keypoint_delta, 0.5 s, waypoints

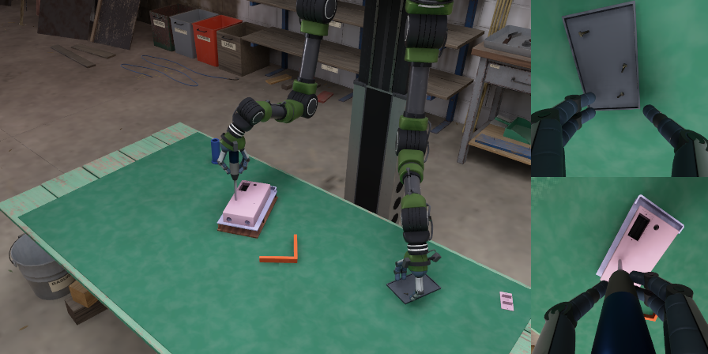R -127 1007 1586, 0 100 0, 95 0 31, 26, tips 0 -22 145, 12 21 146, -12 21 146. L 433 1187 1167, -9 99 9, 25 11 -96, 65, tips 0 41 145, 12 -41 147, -12 -40 146. Base. Camera 1231, -1 55 84, 100 1 0

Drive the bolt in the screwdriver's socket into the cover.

R500498500516500504487500495t500519493i500484494m500484495 L500500500501500496499500504t500500500i500500500m500500500 B500500500
